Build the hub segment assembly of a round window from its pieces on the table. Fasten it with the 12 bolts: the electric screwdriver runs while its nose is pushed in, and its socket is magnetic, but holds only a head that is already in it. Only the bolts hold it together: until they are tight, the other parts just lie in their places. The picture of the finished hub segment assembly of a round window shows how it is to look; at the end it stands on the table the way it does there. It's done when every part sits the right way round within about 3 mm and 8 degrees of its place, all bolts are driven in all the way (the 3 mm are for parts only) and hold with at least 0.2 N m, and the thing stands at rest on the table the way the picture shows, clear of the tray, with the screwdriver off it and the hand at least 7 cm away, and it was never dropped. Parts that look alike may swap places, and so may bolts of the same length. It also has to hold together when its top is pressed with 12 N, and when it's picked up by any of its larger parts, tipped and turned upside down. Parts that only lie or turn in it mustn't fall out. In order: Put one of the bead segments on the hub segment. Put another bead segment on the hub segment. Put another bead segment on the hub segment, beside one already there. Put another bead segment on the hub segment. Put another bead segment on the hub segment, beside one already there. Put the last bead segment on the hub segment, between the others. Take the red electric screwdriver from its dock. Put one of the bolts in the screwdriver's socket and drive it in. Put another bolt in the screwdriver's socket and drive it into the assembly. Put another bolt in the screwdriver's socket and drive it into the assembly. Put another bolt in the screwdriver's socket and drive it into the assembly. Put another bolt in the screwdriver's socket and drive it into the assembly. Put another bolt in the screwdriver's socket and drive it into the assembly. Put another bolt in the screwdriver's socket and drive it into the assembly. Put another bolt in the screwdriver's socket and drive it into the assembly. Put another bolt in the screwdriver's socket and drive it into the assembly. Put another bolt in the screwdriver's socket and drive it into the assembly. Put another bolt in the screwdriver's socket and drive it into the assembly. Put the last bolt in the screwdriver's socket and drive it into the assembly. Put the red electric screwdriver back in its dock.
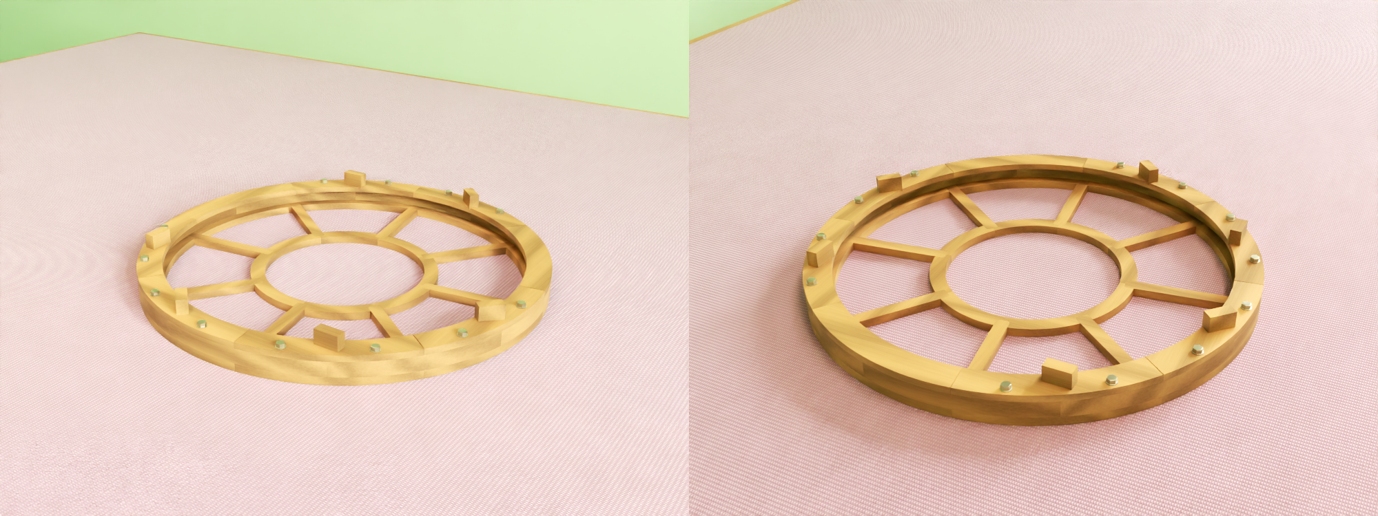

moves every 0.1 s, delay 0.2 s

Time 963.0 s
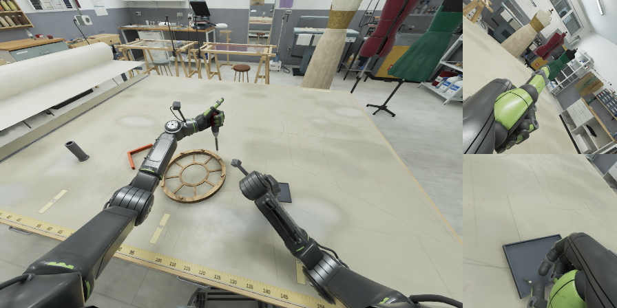C545 R528638333494599509582500558002t518535606i518559608m506543574r490540566l479539559e556625263 L495586388598502481481504402000t565405579i523467564m505469565r489470565l471455575e430597299 E500545

R501501498
hold
hold
hold
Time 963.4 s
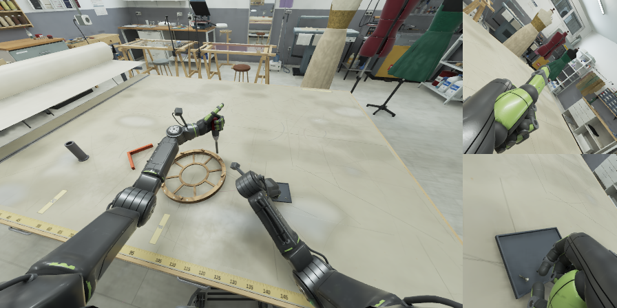C545 R530643332503600501584497555002t518535606i518559608m506543574r490540566l479539559e550626261 L495591388598502481481504402000t565405579i523467564m505469565r489470565l471455575e431598299 E500545

hold
hold
hold
hold
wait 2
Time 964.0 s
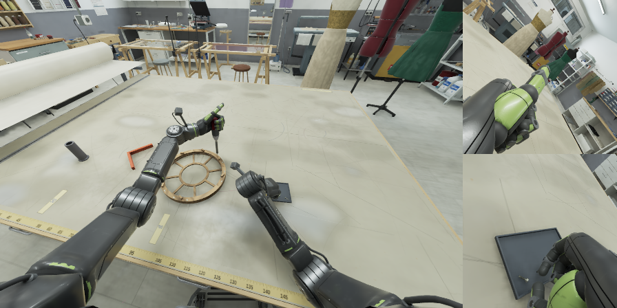C545 R530643332503600501584497555002t518535606i518559608m506543574r490540566l479539559e550626261 L495591388598503481481504402000t565405579i523467564m505469565r489470565l471455575e431597299 E500545

hold
hold
hold
hold
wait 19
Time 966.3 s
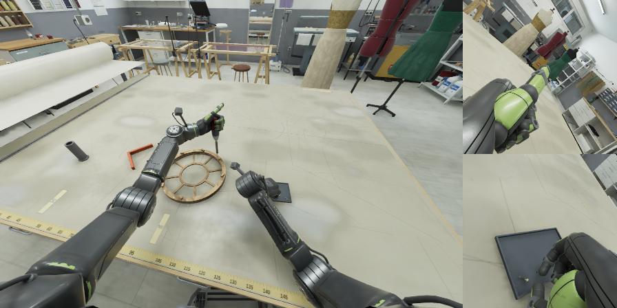C545 R530643332503600501584497555002t518535606i518559608m506543574r490540566l479539559e550626261 L495591388598503481481504402000t565405579i523467564m505469565r489470565l471455575e431597299 E500545

hold
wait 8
L499500499
L498503499
L498503499
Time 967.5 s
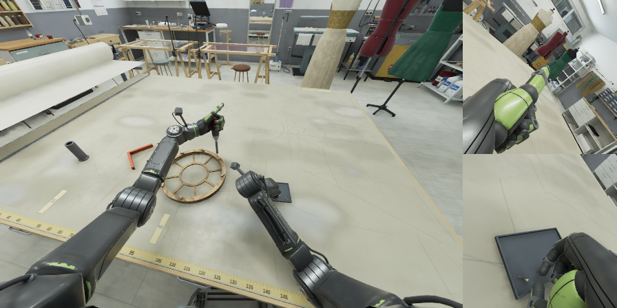C545 R530643332503600501584497555002t518535606i518559608m506543574r490540566l479539559e550626261 L495591388598503481481504402000t565405579i523467564m505469565r489470565l471455575e431597299 E500545

hold
L500500499
L500500499
L500500499
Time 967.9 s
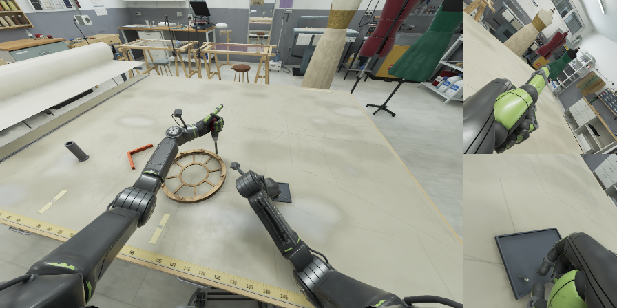C545 R530643332503600501584497555002t518535606i518559608m506543574r490540566l479539559e550626261 L494593389598502481481504402000t565405579i523467564m505469565r489470565l471455575e431598299 E500545

L501500499
L501501499
hold
L500502498
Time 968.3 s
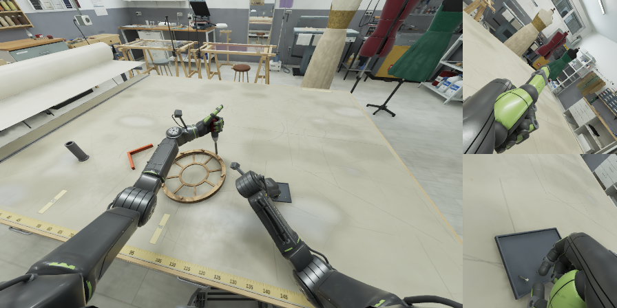C545 R530643332503600501584497555002t518535606i518559608m506543574r490540566l479539559e550626261 L494593389598503481481504402000t565405579i523467564m505469565r489470565l471455575e431597299 E500545

L500504498
hold
hold
hold
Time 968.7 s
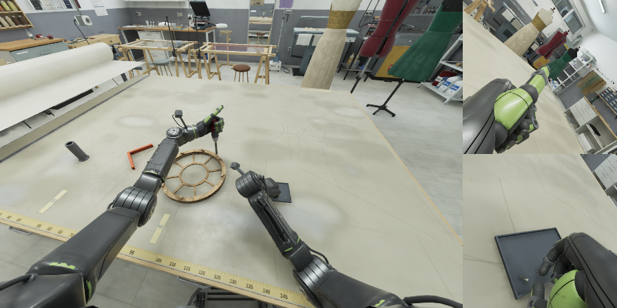C545 R530643333503600501584497555002t518535606i518559608m506543574r490540566l479539559e550626262 L494594389598503481481504402000t565405579i523467564m505469565r489470565l472455575e431598299 E500545

hold
hold
hold
hold
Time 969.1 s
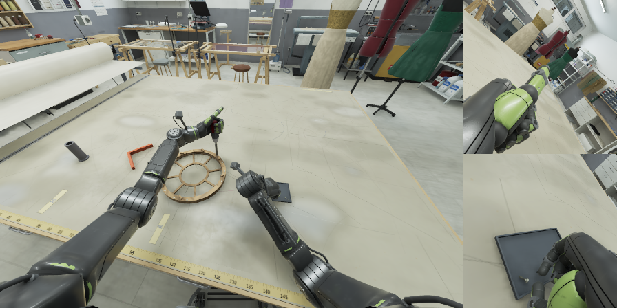C545 R530643332503600501584497555002t518535606i518559608m506543574r490540566l479539559e550626261 L494595389598503481481504402000t565405579i523467564m505469565r489470565l471455575e432598299 E500545

hold
hold
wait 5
L500498499
hold
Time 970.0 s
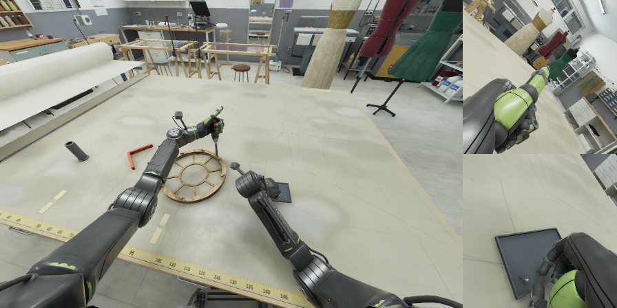C545 R530643332503600501584497555002t518535606i518559608m506543574r490540566l479539559e550626261 L494595389598502481481504402000t565405579i523467564m505469565r489470565l471455575e432598299 E500545

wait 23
L500501499
L500504499
L501506498
L500507499m500496493
L500506499
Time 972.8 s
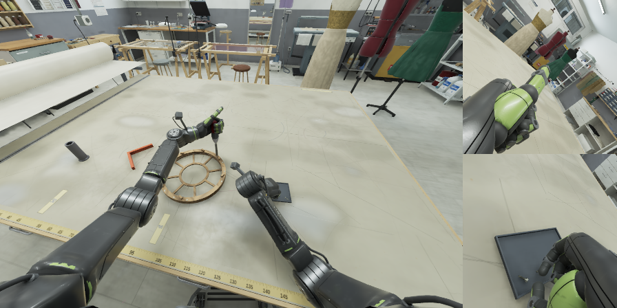C545 R530643333503600501584497555002t518535606i518559608m506543574r490540566l479539559e550626262 L494595389598503481481505402000t565405579i523467564m505469565r489470565l471455575e432598299 E500545

L500505499
hold
L499506499
hold
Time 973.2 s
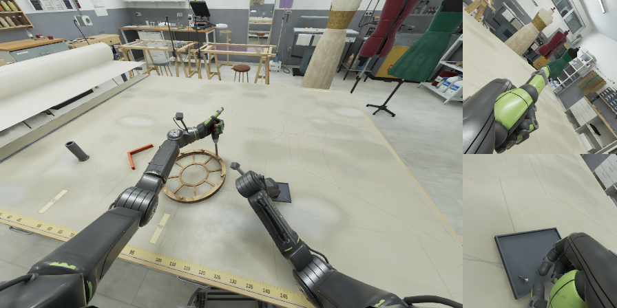C545 R530643333503600501584497555002t518535606i518559608m506543574r490540566l479539559e550626262 L494596389598503481481505402000t565405579i523467564m505470564r489470565l472455575e432598299 E500545

hold
L499506499
hold
hold
